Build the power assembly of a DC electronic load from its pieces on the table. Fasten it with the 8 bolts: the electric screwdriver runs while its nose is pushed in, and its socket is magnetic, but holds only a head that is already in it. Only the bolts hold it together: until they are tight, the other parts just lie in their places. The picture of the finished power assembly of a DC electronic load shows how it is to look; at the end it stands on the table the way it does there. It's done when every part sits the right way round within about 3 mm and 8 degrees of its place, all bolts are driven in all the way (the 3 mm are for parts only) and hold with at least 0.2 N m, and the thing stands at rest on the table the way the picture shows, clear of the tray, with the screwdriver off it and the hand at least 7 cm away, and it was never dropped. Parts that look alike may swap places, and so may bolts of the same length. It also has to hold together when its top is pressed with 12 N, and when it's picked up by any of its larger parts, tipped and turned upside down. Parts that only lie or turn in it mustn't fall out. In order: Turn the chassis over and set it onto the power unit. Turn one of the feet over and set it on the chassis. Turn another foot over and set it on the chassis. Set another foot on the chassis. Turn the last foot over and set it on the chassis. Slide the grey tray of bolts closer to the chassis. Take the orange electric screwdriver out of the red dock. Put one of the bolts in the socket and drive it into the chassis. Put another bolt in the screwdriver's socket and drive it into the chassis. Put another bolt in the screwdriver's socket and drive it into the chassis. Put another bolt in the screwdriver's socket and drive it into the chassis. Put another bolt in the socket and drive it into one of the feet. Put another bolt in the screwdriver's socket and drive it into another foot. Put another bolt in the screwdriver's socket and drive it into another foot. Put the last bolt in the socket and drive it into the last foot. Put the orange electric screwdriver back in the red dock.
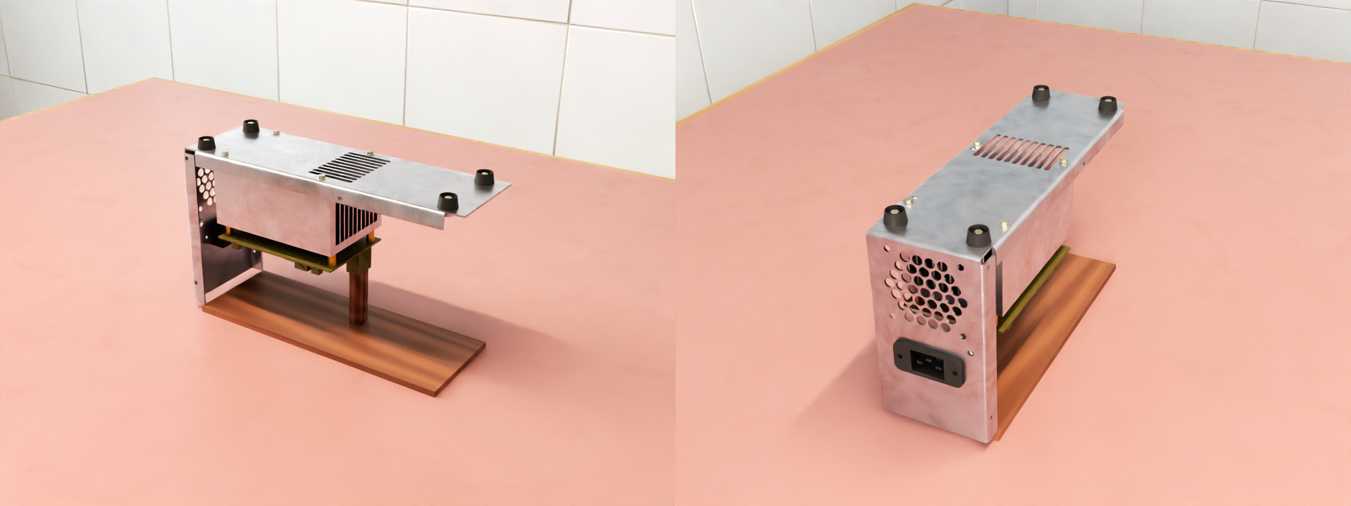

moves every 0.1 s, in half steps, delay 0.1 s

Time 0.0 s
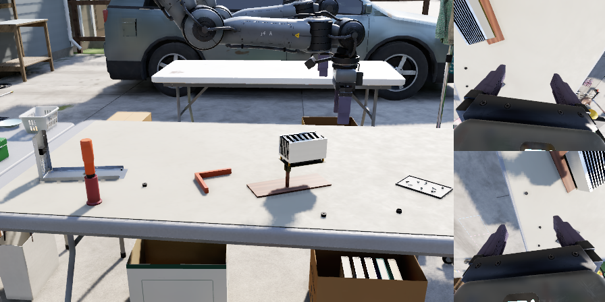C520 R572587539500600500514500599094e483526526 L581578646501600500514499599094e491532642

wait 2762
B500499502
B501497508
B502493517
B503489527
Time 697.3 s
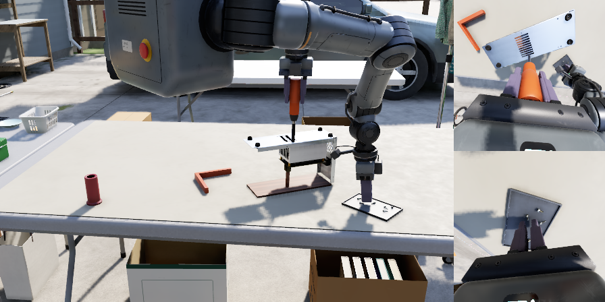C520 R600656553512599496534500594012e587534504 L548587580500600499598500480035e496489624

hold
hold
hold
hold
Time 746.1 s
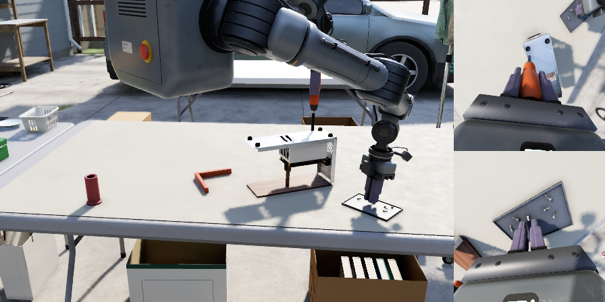C520 R603656552489599495540500409011e583555496 L567586606499600499477499403035e499485617

hold
hold
L498508499
hold
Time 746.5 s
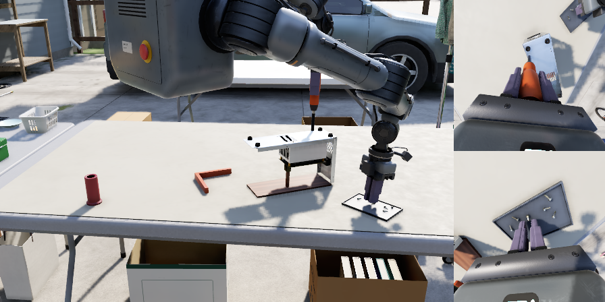C520 R603656552489599495540500409011e583555496 L567586606499600499477499403035e499485617

hold
hold
hold
hold
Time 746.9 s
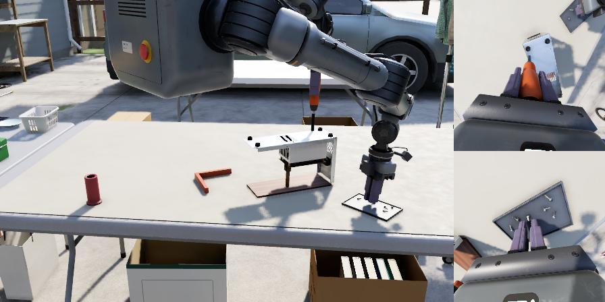C520 R603656552489599495540500409011e583555496 L567586606499600499477499403035e499485617

hold
L500510500
hold
hold
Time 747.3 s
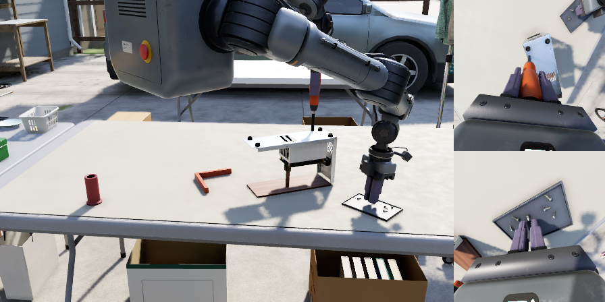C520 R603656552489599495540500409011e583555496 L567587606499600499477499403035e499485617

hold
hold
hold
hold
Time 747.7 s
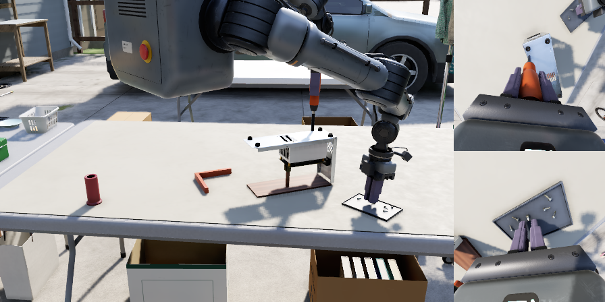C520 R603656552489599495540500409011e583555496 L567587606499600499477499403035e499485617

hold
hold
hold
hold
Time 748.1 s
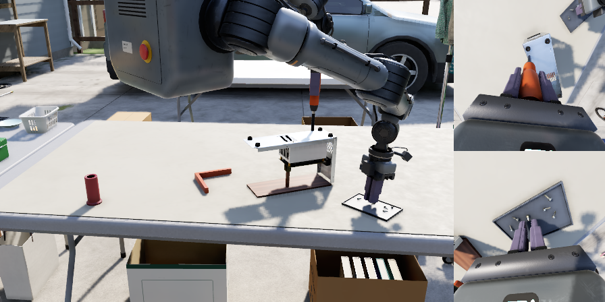C520 R603656552489599495540500409011e583555496 L567587606499600499477499403035e499485617

hold
hold
hold
hold
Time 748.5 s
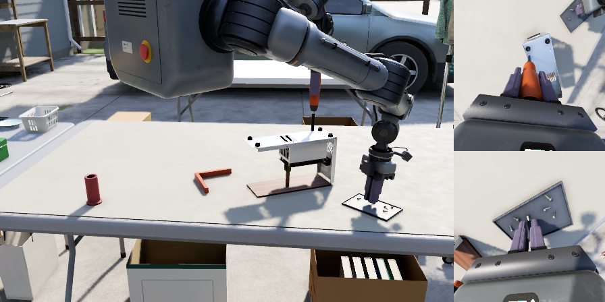C520 R603656552489599495540500409011e583555496 L567587606499600499477499403035e499485617

hold
hold
hold
hold
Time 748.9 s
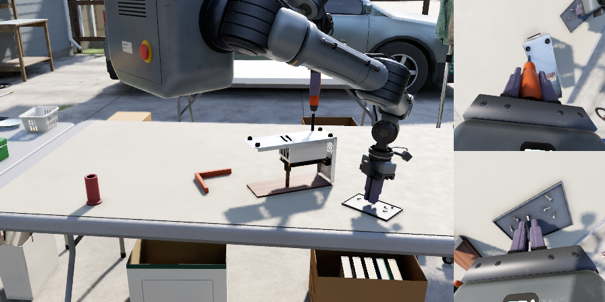C520 R603656552489599495540500409011e583555496 L567587606499600499477499403035e499485617

hold
hold
hold
hold
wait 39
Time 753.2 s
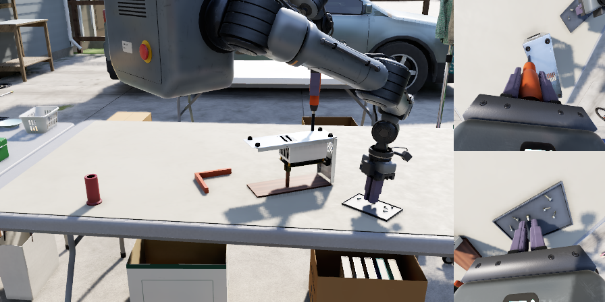C520 R603656552489599495540500409011e583555496 L567587606499600499477499403035e499485617

hold
hold
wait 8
R498502499 L498504499
R498506499 L500500500
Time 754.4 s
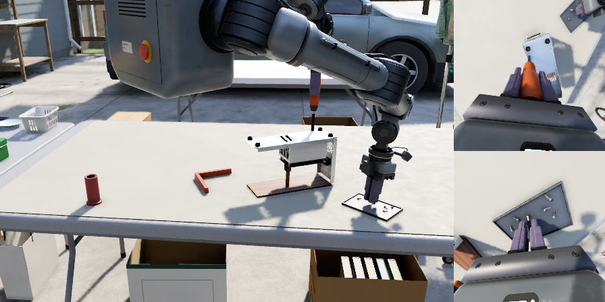C520 R603656552489599495540500409011e583555496 L567586606499600499477499403035e499485617

R498512499 L500496500
R499514498 L500490500
R499512498 L500476500
R500508500 L500458500
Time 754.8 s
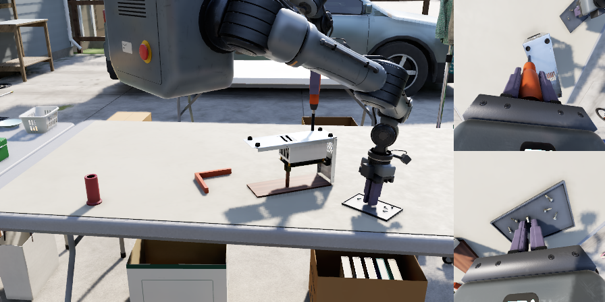C520 R602659552488599495540500409011e582556497 L567585606499600499477499403035e499485617

R501506502500502500500 L499468502
L499488502
L500498500
R498502499500500500489
hold
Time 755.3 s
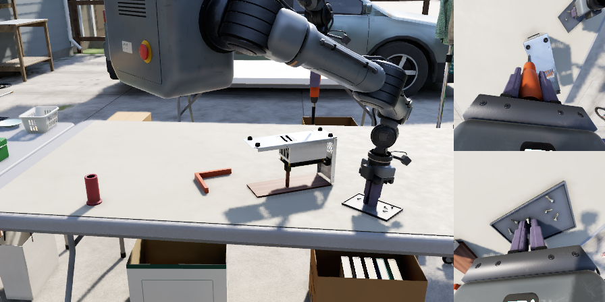C520 R602659552488599495540500408011e582556498 L567580606499600499477499403035e497481617

hold
hold
R500502500
hold
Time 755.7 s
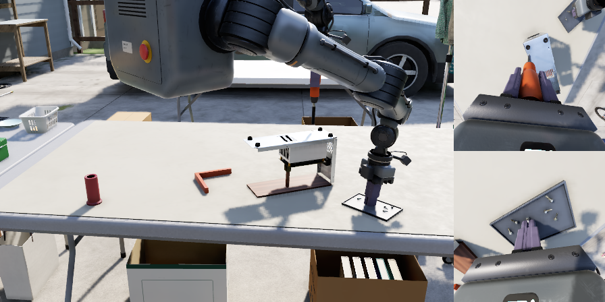C520 R602659552489599495540500408002e582556497 L567580606499600499477499403035e497481617

hold
hold
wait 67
R500498500 L501496498
R500490500 L500494494
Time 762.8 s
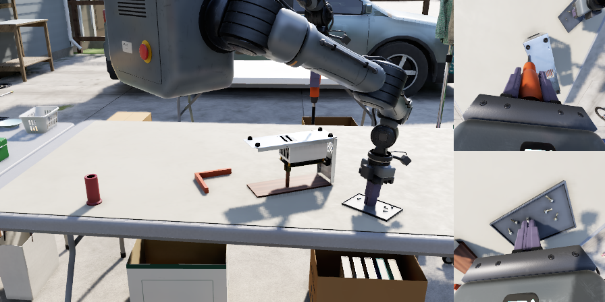C520 R602659552488599495540500408002e582556498 L567580606499600499477499403035e497481617

R499478502501498498500 L498488483
R499466504503494495500 L496482474
R492460506507488489500 L494476466
R486454507509480482500 L494472461
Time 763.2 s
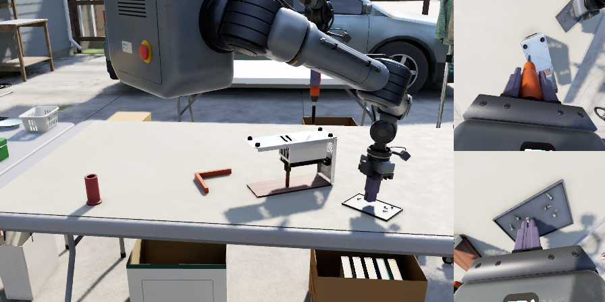C520 R602654553492600496543500410002e585553491 L566577602499600499477499403035e497479616

R479454511514472477500e522474446 L493470457
R473456518520466472500 L493468455
R470456519522462471500 L494468453
R468454521526460472500 L493468457
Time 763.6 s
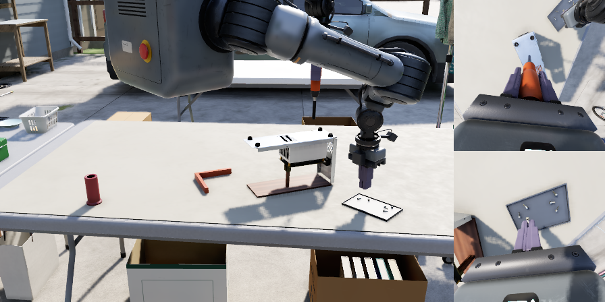C520 R597645555508599506559500420002e588549482 L565571594499600499477499403035e496476613

R465452522530460473500 L492468459
R463452522531462475500 L495470455
R463452523533462477500 L495470455
R462452525534460480500 L493470455
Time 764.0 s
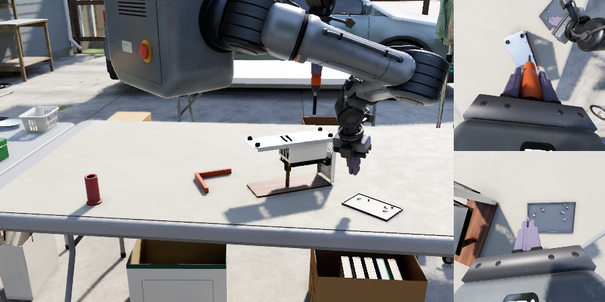C520 R590634560523592532581500441002e590546467 L564565584499600499477499403035e496472610

R461452525537460485500 L494474459
R459450524538460487500 L496480466
R459448522540460488500 L496488474
R457444522542460490500 L496498483
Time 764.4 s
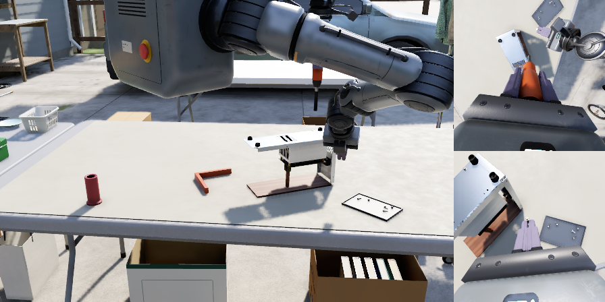C520 R579622565519574565596501472002e587545448 L562559574499600499477499403035e496469606

R456446520541460494500 L498506491
R456446520542460496500 L501512496
R457450516539462500500 L500512500
R462456513534466503500 L499510502
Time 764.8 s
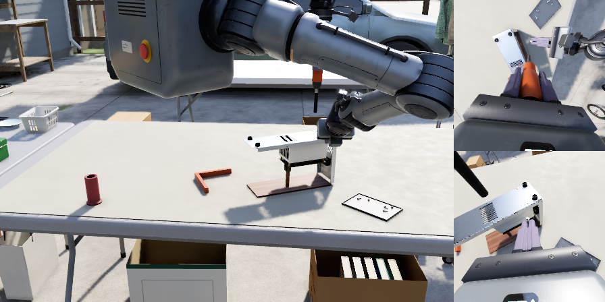C520 R570611569502553585600501498002e584545441 L562561572499600499477499403035e497470605

R470468511526474503500 L499508502
R479480509518482503500 L501506502
R486490507510490503500
R495496503504496501500 L500500500
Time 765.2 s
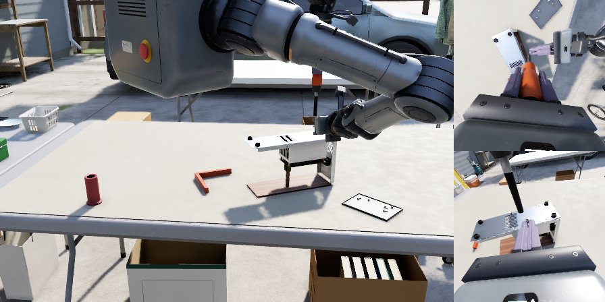C520 R563603571483535592598500518002e583546439 L562563572499600499477499403035e497471606

hold
hold
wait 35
L502500499
L507504496
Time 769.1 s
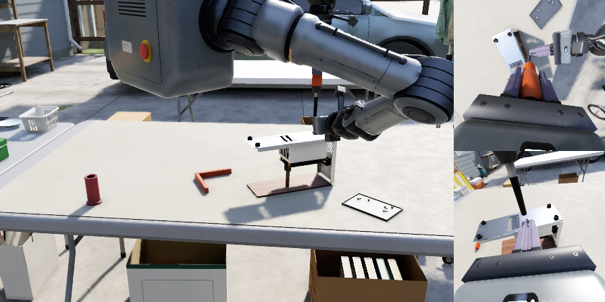C520 R563603571481533593598501520002e583546439 L562563572499600499477499403035e497471606

R500498500 L510506494
L505504497
L500502500
L500502500
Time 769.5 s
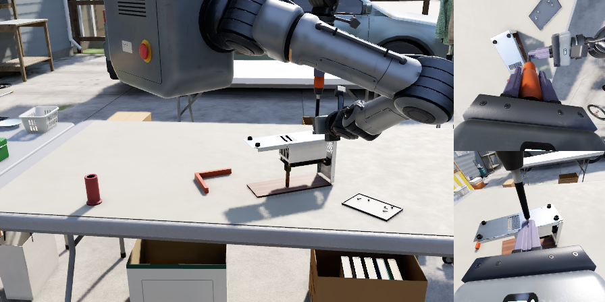C520 R563603571481533593598501520002e583546439 L563564571499600499477499403035e499472605

hold
L500500500
hold
L499500502502500501500
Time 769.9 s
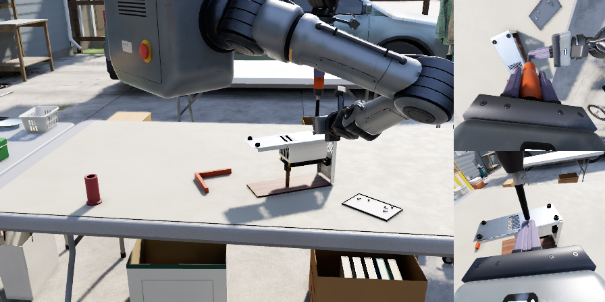C520 R563603571481533592598501520002e583546439 L563565571499600499477499403035e499472605

L500500500
hold
hold
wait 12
L500500500500488500500
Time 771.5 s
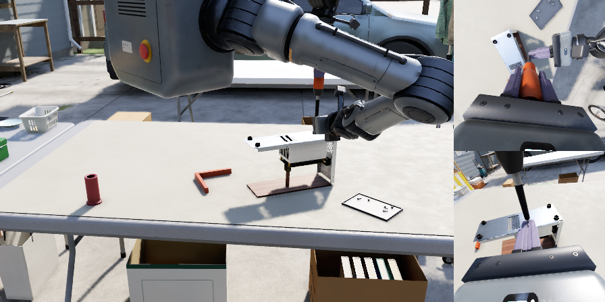C520 R563603571481533592598501520002e583546439 L563565571499600500477500403035e499472605

L500500500500464500500
L500500500500448500500
L500502500500442500500
L500502500500442500500
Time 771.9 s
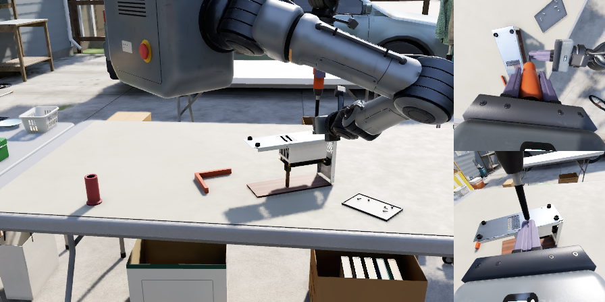C520 R563603571481533592598501520002e583546439 L563565571499600500506500400035e500475607

L500500500500442500500
L500498500500442500500e502510507
L500498500500442500500e500500500
L500500500500442500500e497492495
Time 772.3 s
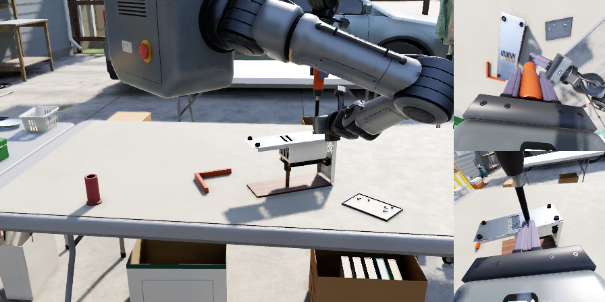C520 R563603571481533593598501520001e583546439 L563565571499600500544500410035e501477608

L500498500500444500500
L500498500500448500500
L500498500500452500500e501500498
L500498500500454500500e498490493
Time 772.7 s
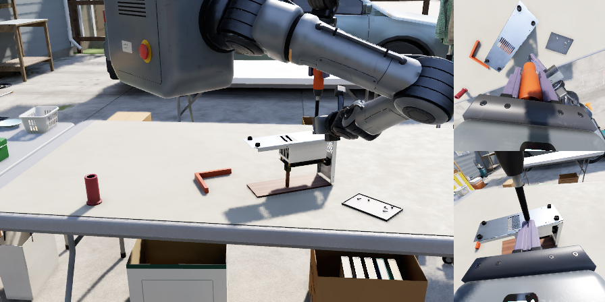C520 R563603571481533593598501520001e583546439 L563565571500600500578500437035e501478608

L500498500500454500500
L500498500500456500500
L500498500499462502500e502502501
L500496500499472502500e498492493
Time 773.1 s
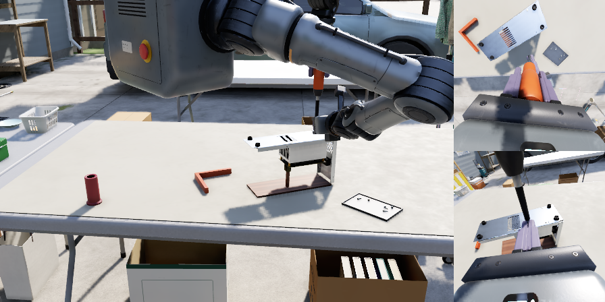C520 R563603571481533593598501520001e583546439 L563565571500600500595500468035e501478608

L500496500500486500500e496488493
hold
hold
hold
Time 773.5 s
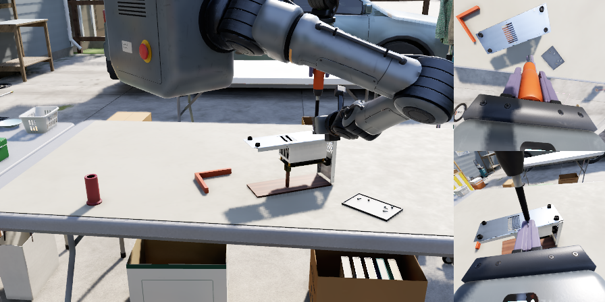C520 R563603571481533593598501520002e583546439 L563565572500600500598500480035e500476607

L500496500499500502500
hold
hold
hold
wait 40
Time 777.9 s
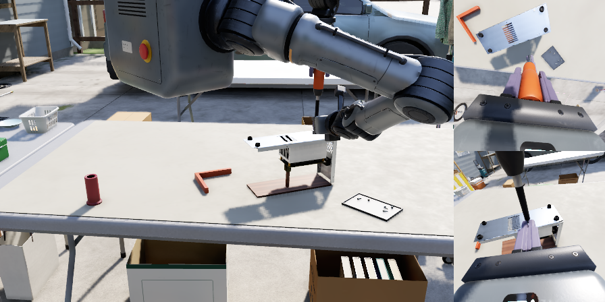C520 R563603571481533593598501520002e583546439 L563565572500600500598500480035e501476607

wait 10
L498498499
R500504500500500500514 L500500500
R500502500500500500510
hold
hold
hold
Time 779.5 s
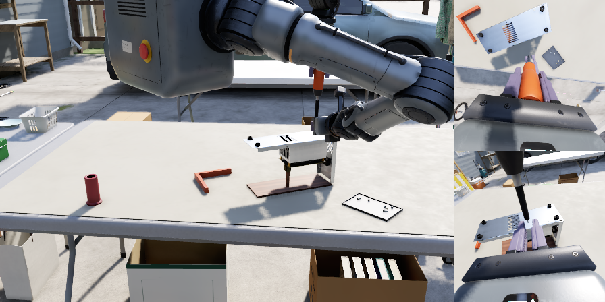C520 R563603571481533593598501520016e583546439 L563566571499600500598501480035e501477607

hold
hold
R501500496 L500496500
R503502490
R506504479 L500496500
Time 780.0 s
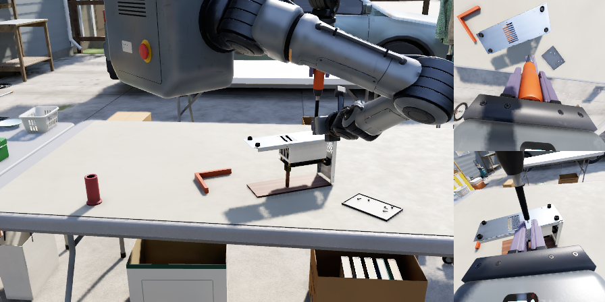C520 R563603571481533593598501520012e583546439 L563565572499600500598501480035e501477607

R508506469498498499500
R511510464494496498500 L502496501
R513512464490492497500 L503498505
R518518472485486496500 L509504515
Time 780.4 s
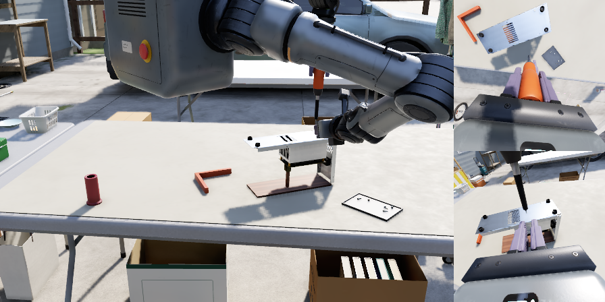C520 R564604565480535592598500521012e582544434 L563565572499600500598501480035e501476607

R522526479479480494500e513474512 L516514525
R525528484475478492500 L527526540501500498500
R526530486474478489500 L534538552e509522504
R526532486474476489500 L530544551
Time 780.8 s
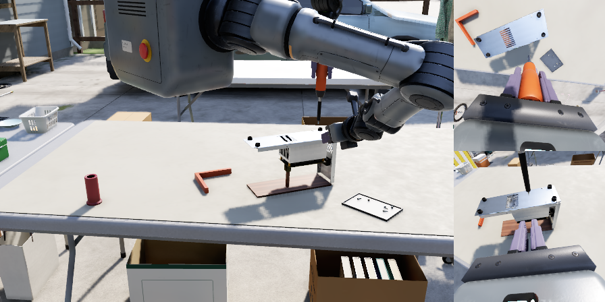C520 R569609559470549582594500534012e584538436 L567568577500600500598500480035e502479608

R527530484474476489503 L524546541
R529528483474478487500 L519540530
R529530483477476486500 L512528518
R529530485477476486500 L506518508
